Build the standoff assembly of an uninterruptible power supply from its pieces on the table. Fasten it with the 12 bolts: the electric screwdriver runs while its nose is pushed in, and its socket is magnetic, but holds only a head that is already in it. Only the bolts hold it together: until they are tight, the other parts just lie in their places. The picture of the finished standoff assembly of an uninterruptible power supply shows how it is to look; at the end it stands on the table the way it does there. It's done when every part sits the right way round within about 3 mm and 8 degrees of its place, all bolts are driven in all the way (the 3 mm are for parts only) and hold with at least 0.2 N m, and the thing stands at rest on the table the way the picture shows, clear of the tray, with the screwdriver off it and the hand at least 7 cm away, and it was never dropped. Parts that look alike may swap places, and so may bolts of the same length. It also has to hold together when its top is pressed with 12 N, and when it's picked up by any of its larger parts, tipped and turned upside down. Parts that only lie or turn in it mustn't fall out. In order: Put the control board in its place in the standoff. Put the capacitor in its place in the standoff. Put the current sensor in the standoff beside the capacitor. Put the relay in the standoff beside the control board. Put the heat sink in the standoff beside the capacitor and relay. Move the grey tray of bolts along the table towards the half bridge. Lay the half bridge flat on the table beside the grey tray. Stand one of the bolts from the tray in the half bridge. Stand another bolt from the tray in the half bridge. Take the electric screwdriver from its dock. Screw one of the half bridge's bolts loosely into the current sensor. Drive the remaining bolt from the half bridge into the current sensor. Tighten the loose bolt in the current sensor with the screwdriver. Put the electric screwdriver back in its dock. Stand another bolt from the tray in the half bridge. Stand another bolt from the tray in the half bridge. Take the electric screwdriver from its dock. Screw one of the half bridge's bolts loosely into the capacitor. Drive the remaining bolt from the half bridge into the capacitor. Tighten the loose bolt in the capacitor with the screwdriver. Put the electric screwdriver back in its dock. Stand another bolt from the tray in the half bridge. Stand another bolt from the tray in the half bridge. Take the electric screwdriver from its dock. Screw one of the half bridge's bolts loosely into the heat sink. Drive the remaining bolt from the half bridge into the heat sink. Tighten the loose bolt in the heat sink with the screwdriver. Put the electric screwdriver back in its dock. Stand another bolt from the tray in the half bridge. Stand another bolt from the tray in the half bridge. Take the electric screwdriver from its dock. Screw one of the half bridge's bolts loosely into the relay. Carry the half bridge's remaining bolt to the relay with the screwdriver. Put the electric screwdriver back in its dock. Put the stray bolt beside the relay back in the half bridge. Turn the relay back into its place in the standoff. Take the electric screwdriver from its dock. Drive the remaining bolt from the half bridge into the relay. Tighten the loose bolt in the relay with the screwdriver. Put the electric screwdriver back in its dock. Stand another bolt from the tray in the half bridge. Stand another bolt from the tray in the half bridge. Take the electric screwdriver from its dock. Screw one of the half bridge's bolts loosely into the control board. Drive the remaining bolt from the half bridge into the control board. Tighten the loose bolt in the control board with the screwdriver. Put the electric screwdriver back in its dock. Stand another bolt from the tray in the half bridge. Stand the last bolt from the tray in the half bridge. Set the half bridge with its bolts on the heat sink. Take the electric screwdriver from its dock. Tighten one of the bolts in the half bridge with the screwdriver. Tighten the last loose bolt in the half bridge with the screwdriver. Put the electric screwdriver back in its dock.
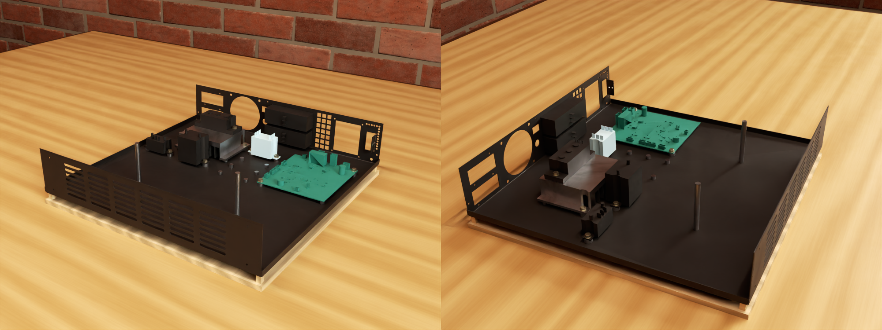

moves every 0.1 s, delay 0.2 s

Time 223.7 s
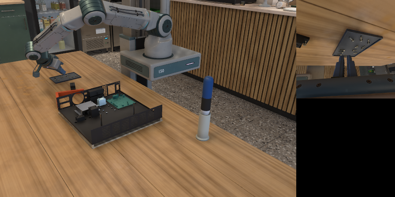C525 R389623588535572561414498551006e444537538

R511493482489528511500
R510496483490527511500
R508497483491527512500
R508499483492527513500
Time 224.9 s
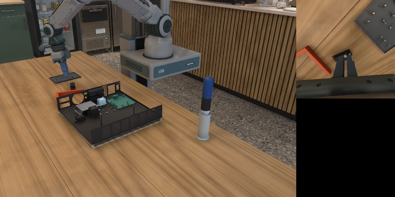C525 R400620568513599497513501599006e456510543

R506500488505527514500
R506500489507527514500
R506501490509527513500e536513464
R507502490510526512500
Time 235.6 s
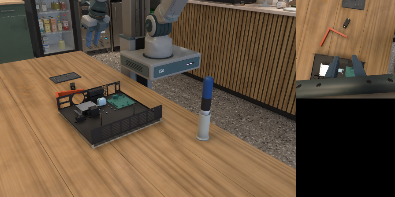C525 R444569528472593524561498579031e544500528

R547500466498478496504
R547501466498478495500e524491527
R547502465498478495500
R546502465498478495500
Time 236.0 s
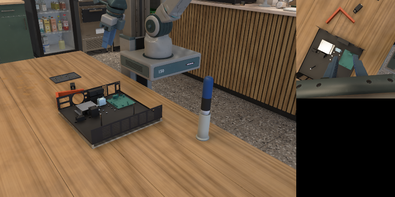C525 R463568515471595512534498594035e557496540

R547502465499478495504
R547500465499478495500
R548500465500478495500e506495515
R548500467500478495500
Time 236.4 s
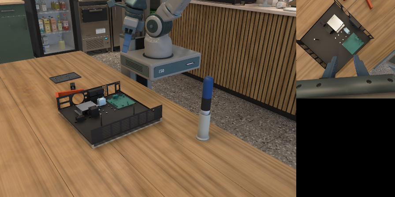C525 R479569502475597503507499600039e563492550

R548501468500478495504
R548501468501478495500e500498504
R548501468501478495503
R548501467501478495500
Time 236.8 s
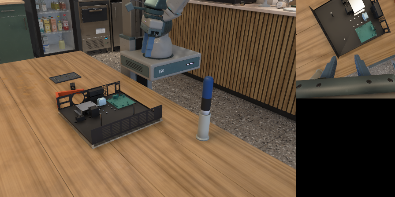C525 R501569487482598496472499596043e565491555

R548501467502478495504e499504492
R547502467502478495500
R548503467502478495505
R546502468502478496500e500512482
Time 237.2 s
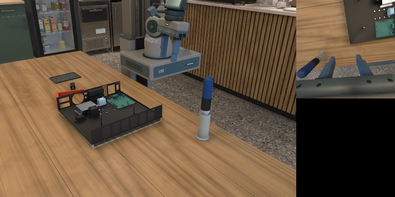C525 R518569475489599494447499585050e565491554

R545502469503478496505
R546504469503478497500
R541503471503480497500
R532503478502485498500
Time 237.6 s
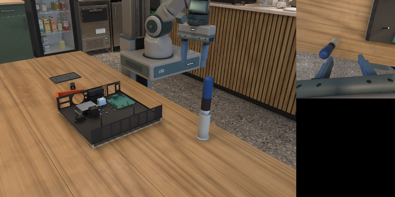C525 R540570460497600496421500561060e565496547

R520502486502490498500
R509501494
R502500498500499499505
hold
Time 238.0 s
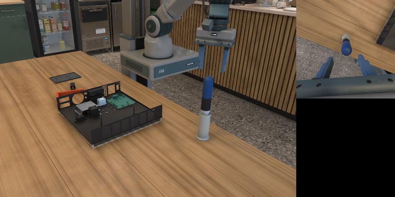C525 R552571452499600499410500544060e564502539

R500500500
R500500500500500500497
hold
hold
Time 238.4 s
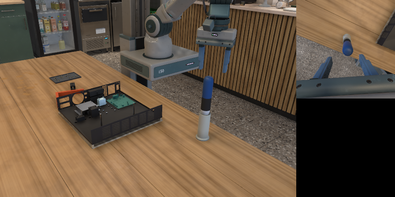C525 R552571452500600499410500544065e564503538

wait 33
R498501499
R496504498
R494511498500500500496
R494520498e503509494
R496528498500500500492
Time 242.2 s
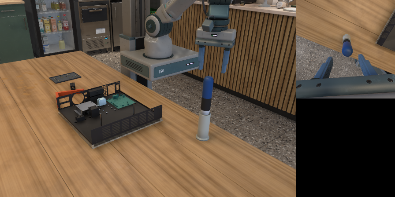C525 R551572452500600499410500544062e564503538

R498534499
R499536500500500500494
R499536500
R500531500
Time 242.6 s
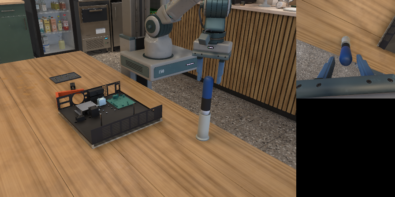C525 R550582451500600500410500544053e565507536

R499524500e505510495
R500516500
R500509500
R501504500500500500503
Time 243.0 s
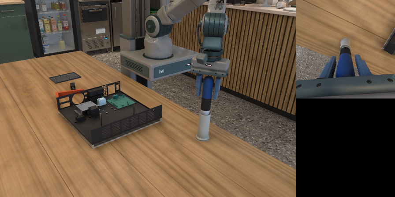C525 R549594451500600500410500544047e567511533

hold
R500501500500500500495
hold
hold
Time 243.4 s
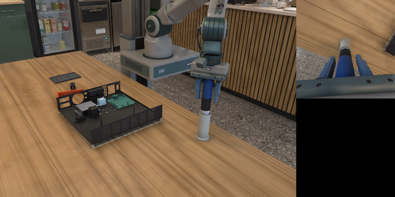C525 R549597451500600500410500544050e567512533

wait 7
R500501500500500500460
R500501500500500500460
R500501500500500500460
R500501500501500500490
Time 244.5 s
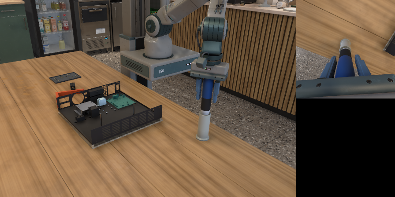C525 R549597451500600499410500544033e567512533

R500500501501500500490
R500496501500500500490
R500489501
R500478500
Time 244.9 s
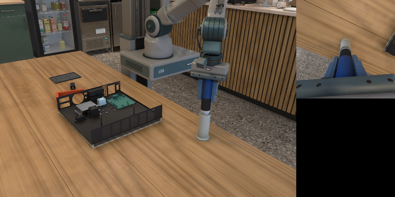C525 R550597451500600500410500544033e567512532

R500470499
R500467500
R501467500
R500469500e497492504
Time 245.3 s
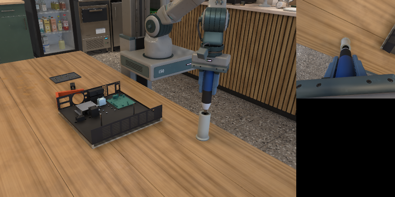C525 R550589451500600499410500544033e566509534

R500469499
R499469500
R498470501
R496472502
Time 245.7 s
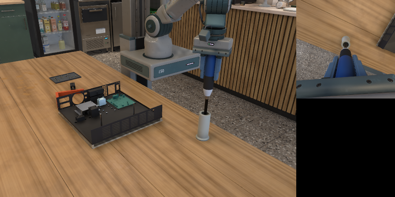C525 R550576451500600499410500544033e564505536

R492477506500502500500
R484482511500504500500
R474489519500506500500e497485513
R465496526500507500500
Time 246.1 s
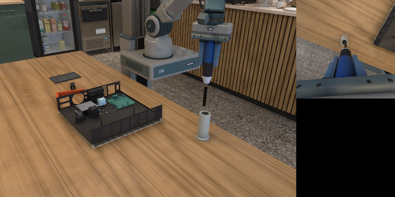C525 R547566452500600499411500546033e562501538

R459502531500508500500
R457504534501509500500
R456504534501510500500e492484516
R456504533500510500500
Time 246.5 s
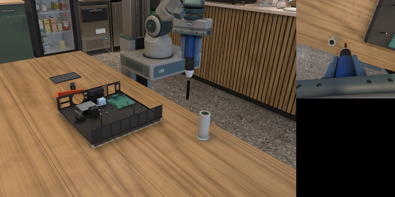C525 R533565463500600499416501555033e560494545

R455502533500510500500
R454500534500510501500
R454499534500510501500e487488511
R456499533500510500500
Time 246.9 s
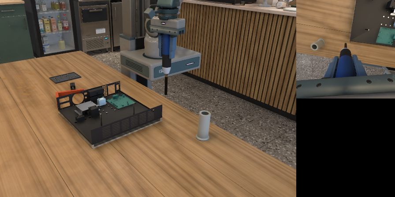C525 R515567477500600499425501566033e555487551

R455499532501509500500
R453499532501509500500
R453499533500510500500e484492503
R455499533500510500500
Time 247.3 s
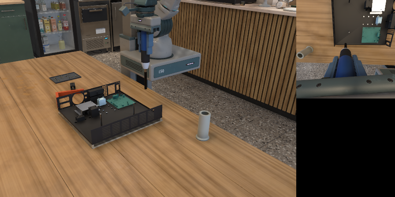C525 R499567489500600499433501575033e549482555

R456500533500510501500
R455499533500510501500
R454499534500510500500
R454500535500510500500e479497496
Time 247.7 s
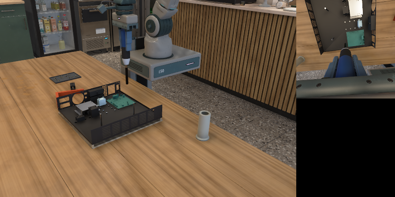C525 R477568504500600499446500584033e542479556

R455501534500510500500
R455501534501509501500
R454501533501509501500
R454503532500510500500
